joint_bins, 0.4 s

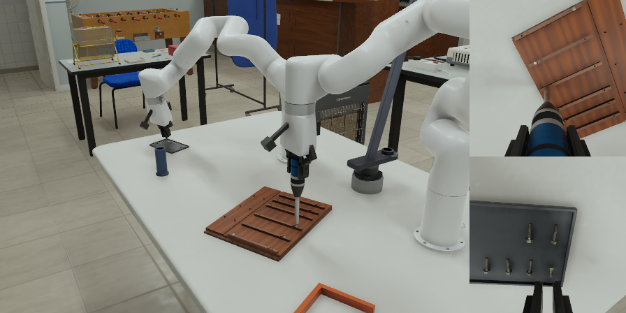R joints -17 42 -37 98 13 52 -78, 411 -778 47, -23 -9 -97, 38 -93 0, 10. L joints 27 -17 8 138 3 58 34, 365 107 205, 0 0 -100, 0 -100 0, 37. Camera 1018 978 688, -44 -81 -39, -88 48 -3

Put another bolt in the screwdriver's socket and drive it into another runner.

128 128 128 128 128 128 128 29 128 129 128 130 128 125 128 79
